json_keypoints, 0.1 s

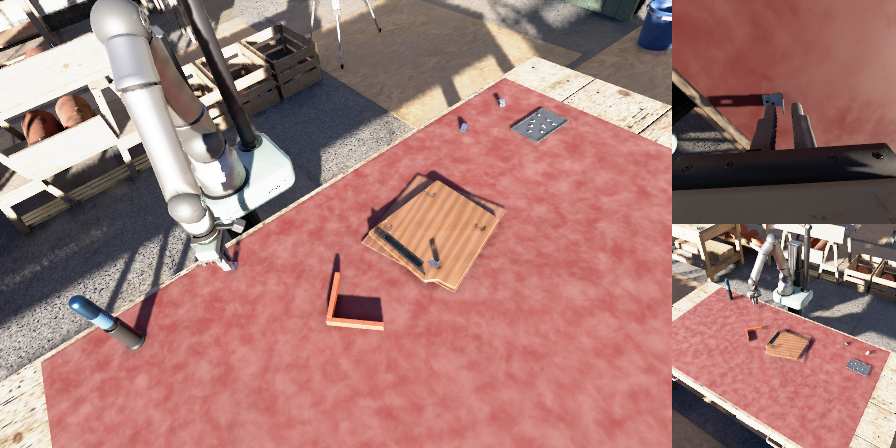R 344 -127 45, 0 0 -100, 86 -50 0, 16. Base. Camera 1002 -105 808, -57 27 -77, 58 80 -15
{"arm": {"points": [343.5, -126.9, 165.1, 328.4, -118.2, 45.0, 359.5, -136.4, 45.2]}, "base": [0.0, 0.0, 0.000]}

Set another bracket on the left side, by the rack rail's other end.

{"arm": {"points": [342.9, -126.3, 151.1, 328.5, -118.0, 31.0, 357.9, -135.2, 31.2]}}
